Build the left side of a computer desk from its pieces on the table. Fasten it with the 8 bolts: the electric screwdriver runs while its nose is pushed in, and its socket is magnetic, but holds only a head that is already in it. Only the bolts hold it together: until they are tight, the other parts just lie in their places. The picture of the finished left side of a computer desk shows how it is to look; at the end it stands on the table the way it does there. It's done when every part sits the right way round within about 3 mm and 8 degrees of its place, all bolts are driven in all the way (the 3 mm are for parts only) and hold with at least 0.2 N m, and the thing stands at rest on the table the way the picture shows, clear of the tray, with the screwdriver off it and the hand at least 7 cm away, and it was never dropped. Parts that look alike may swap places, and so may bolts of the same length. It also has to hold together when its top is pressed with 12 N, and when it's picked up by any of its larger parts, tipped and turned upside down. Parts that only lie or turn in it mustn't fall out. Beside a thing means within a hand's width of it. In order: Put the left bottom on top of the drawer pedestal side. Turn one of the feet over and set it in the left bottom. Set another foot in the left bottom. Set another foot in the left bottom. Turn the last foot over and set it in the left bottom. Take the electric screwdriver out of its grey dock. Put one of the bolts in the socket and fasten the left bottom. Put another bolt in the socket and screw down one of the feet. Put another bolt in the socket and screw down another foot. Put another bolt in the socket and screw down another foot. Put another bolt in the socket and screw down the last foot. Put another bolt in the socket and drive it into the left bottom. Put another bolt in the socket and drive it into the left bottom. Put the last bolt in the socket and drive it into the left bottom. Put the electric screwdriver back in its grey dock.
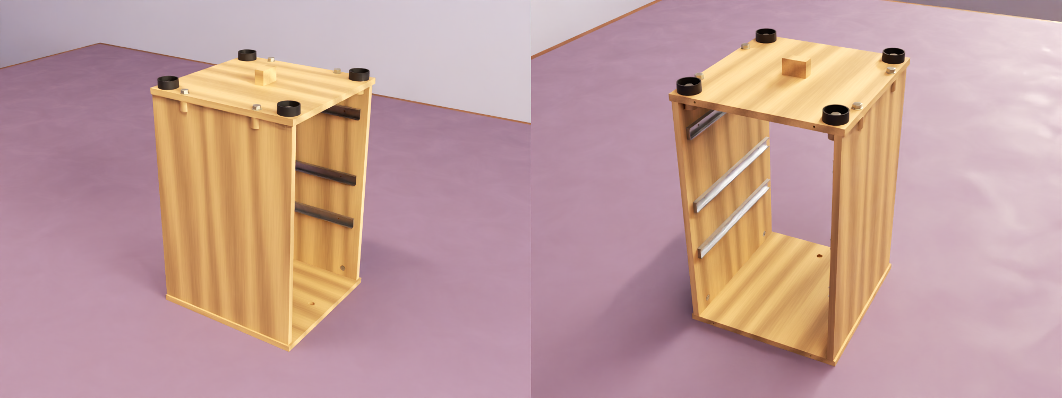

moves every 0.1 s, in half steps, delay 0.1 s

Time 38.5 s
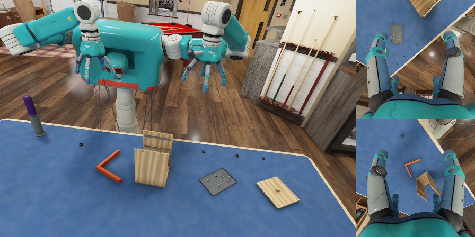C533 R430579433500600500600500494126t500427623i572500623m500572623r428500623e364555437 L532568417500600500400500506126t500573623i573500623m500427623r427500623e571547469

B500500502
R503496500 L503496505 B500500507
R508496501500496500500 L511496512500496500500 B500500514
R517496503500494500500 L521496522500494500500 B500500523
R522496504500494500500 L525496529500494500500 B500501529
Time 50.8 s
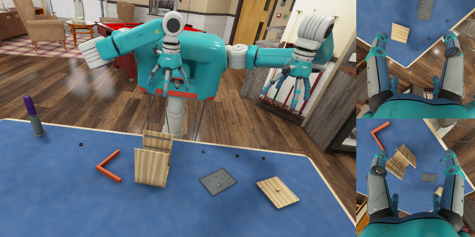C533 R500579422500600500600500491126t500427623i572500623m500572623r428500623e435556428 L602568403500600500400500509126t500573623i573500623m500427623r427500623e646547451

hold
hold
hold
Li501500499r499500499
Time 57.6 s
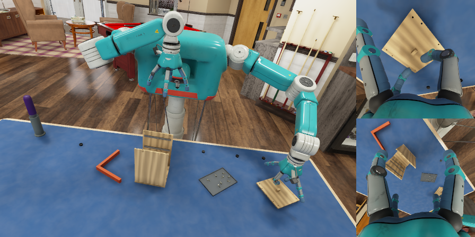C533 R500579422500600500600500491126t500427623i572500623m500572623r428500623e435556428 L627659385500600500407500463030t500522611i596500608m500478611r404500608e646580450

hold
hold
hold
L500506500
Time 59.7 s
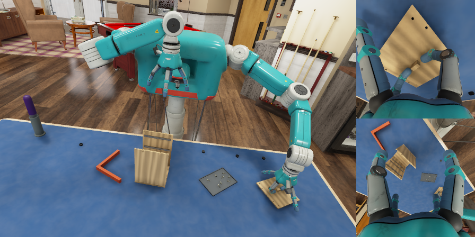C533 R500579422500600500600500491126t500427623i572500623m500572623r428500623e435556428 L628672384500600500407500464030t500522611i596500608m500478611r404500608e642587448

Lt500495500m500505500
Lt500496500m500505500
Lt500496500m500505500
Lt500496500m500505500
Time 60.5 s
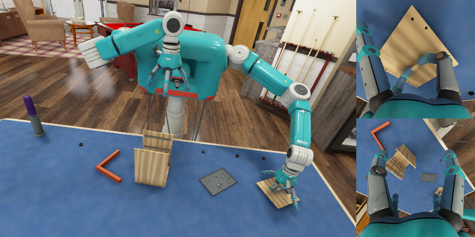C533 R500579422500600500600500491126t500427623i572500623m500572623r428500623e435556428 L628672384500600500407500464013t500513611i596500608m500486611r404500608e642587448

Li495500504r505500504
Li495500504r504500503
Li495500504r505500504
Li495500504r505500504
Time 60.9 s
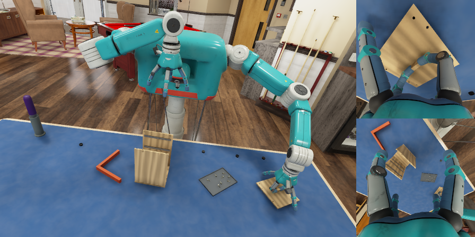C533 R500579422500600500600500491126t500427623i572500623m500572623r428500623e435556428 L628672384500600500407500464013t500514611i590500614m500487611r410500613e642587448

Li494500504r505500503
Li496500502r506500504
Li498500501r506500503
Li497500501
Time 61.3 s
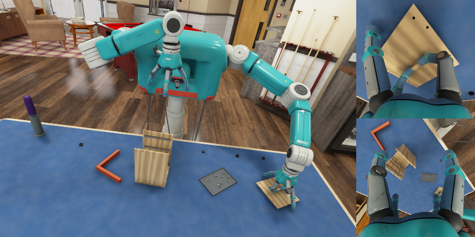C533 R500579422500600500600500491126t500427623i572500623m500572623r428500623e435556428 L628672384500600500407500464013t500514611i584500617m500487611r416500617e642587448

Li496500502r504500502
Li496500502
Li497500502
Lr501500501
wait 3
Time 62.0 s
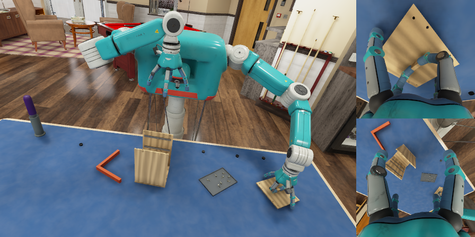C533 R500579422500600500600500491126t500427623i572500623m500572623r428500623e435556428 L628672384500600500407500464013t500514611i579500620m500487611r421500620e642587448

hold
hold
hold
hold
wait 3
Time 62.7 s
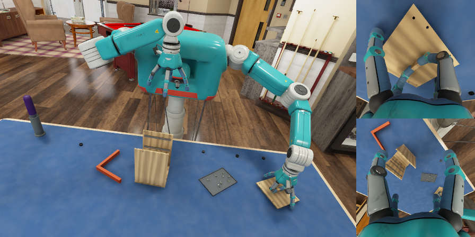C533 R500579422500600500600500491126t500427623i572500623m500572623r428500623e435556428 L628672384500600500407500464013t500514611i579500620m500487611r421500620e642587448

hold
hold
hold
hold
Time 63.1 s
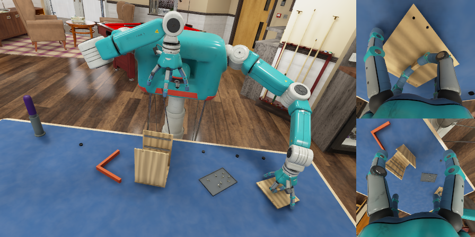C533 R500579422500600500600500491126t500427623i572500623m500572623r428500623e435556428 L628672384500600500407500464013t500514611i579500620m500487611r421500620e642587448

hold
hold
hold
hold
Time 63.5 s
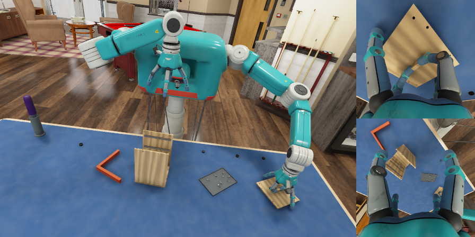C533 R500579422500600500600500491126t500427623i572500623m500572623r428500623e435556428 L628672384500600500407500464013t500514611i579500620m500487611r421500620e642587448

R490500503e487496502 L500490500
R477506502e467488506 L498480501
R454516501e440482513 L490464503500498500500
R431524500e417480522 L476450505500494500500m500506496
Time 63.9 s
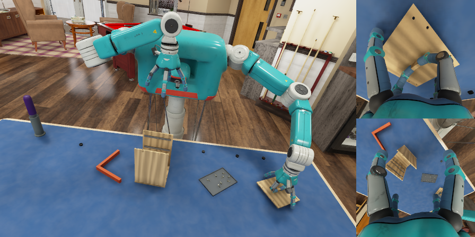C533 R497580422500600500600500491126t500427623i572500623m500572623r428500623e428554429 L627670384500600500407500464013t500513611i579500620m500487611r421500620e643586448

R417528500e403474532 L456438507500488500500e509464499
R409530503e398468543 L432436511500482500500
R406530503e403474549 L419436513500480500500t500497498
R408532501 L416436516500480500500
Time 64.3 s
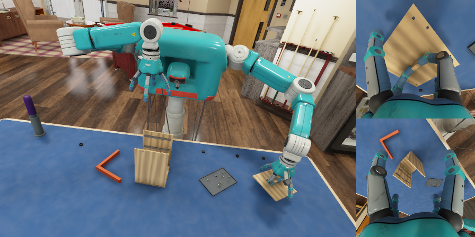C533 R481586422500600500600500491126t500427623i572500623m500572623r428500623e412549435 L618659385500600500410500456013t500513611i579500620m500487611r421500620e644580448

R410534500 L413434515501478502500
R408534501 L412434514501478502500
R408532501 L412436514500478500500
R410532500 L414434514500478500500
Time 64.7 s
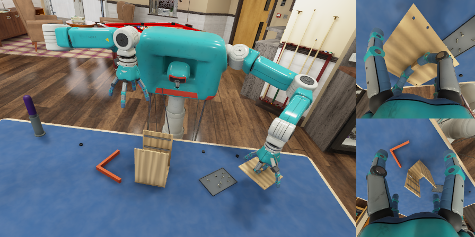C533 R458595422500600500600500491126t500427623i572500623m500572623r428500623e390553450 L597644388500600500419500441013t500513611i579500620m500487611r421500620e641575443

R410532500e440508567 L414434514500478500500
R408532499 L414436514500478500500
R411532499 L413436515501478502500
R417528500 L414434514501478502500
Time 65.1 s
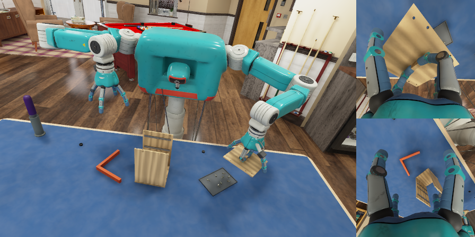C533 R439603421500600500600500491126t500427623i572500623m500572623r428500623e378555464 L578631391500600500430500428013t500513611i579500620m500487611r421500620e634574435

R436522503 L413442515500478500500
R460512502 L411448516500478500500
R478504501 L408462516500478500500
L404478517500478500500
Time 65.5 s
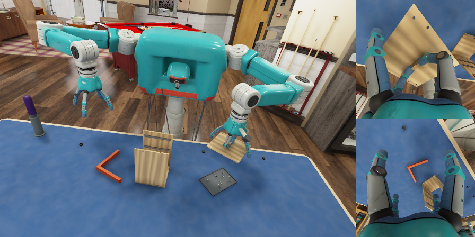C533 R426608421500600500600500491126t500427623i572500623m500572623r428500623e374555471 L559619394500600500443500418012t500513611i579500620m500487611r421500620e621572426

L398490518500478500500
L395496518500478500500
L394496516500478500500
L393496515498478501500
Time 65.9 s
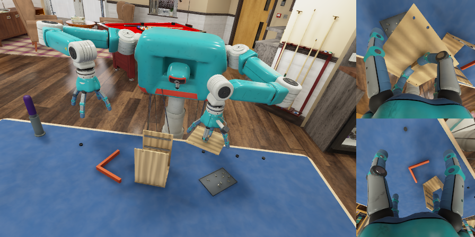C533 R426608421500600500600500491126t500427623i572500623m500572623r428500623e374555472 L537618398501600500458500409012t500513611i579500620m500487611r421500620e602573418

L394496516498478501500
L395496518501478502500
L394496516501478502500
L396498515498478501500
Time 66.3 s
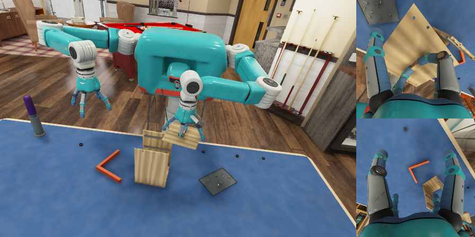C533 R426608421500600500600500491126t500427623i572500623m500572623r428500623e374555471 L516618400500600500471500404012t500513611i579500620m500487611r421500620e586573416

L406500515498480501500
L421504517500484500500
L449506511500490500500
L475508506498496501500
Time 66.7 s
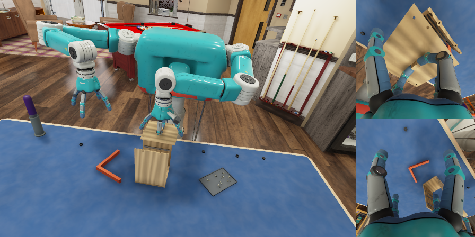C533 R426608421500600500600500491126t500427623i572500623m500572623r428500623e374555471 L496619404500600500486501401012t500513611i579500620m500487611r421500620e567572417

L491504501498498501500
hold
hold
hold
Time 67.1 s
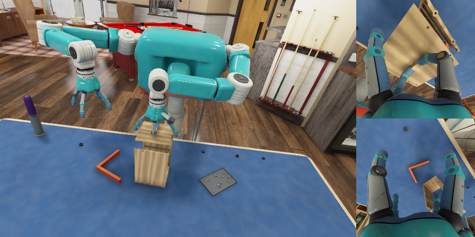C533 R426608421500600500600500491126t500427623i572500623m500572623r428500623e374555471 L493621404500600500488500401012t500513611i579500620m500487611r421500620e563573418

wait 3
Lm500506496
Lt500497499
hold
hold
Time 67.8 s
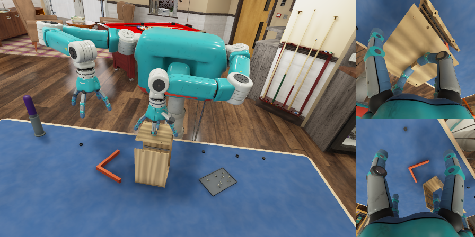C533 R426608421500600500600500491126t500427623i572500623m500572623r428500623e374555471 L493621404500600500488500401012t500514612i579500620m500488611r421500620e563573418

Lt500497498
hold
hold
hold
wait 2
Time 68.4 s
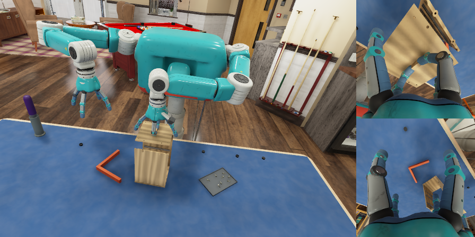C533 R426608421500600500600500491126t500427623i572500623m500572623r428500623e374555471 L493621404500600500488500401012t500514612i579500620m500488611r421500620e563573418

hold
hold
hold
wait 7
L500498500502500499500
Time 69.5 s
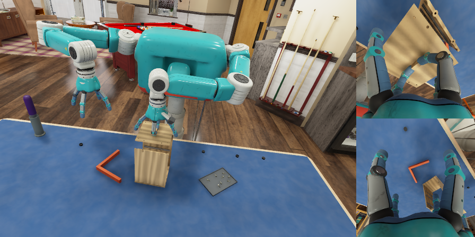C533 R426608421500600500600500491126t500427623i572500623m500572623r428500623e374555471 L493621404500600500488500401012t500514612i579500620m500488611r421500620e563573418

L501500494504500499500
L500502486507502500500
L498506480512502499500
L497508482509500499500
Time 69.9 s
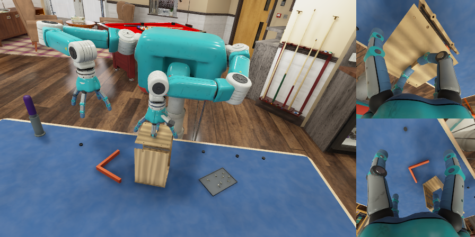C533 R426608421500600500600500491126t500427623i572500623m500572623r428500623e374555471 L493622402501600504487504401012t500514612i579500620m500488611r421500620e562573418

L499510488504500499500
L500508493
L501506494m500505497
L499500496500500500500
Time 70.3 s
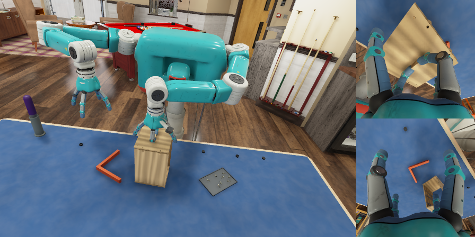C533 R426608421500600500600500491126t500427623i572500623m500572623r428500623e374555471 L492625399501600508487508401012t500514612i579500620m500488611r421500620e560574419

L498498497
L499496498
L500498500497500500500
L501498502494500502500
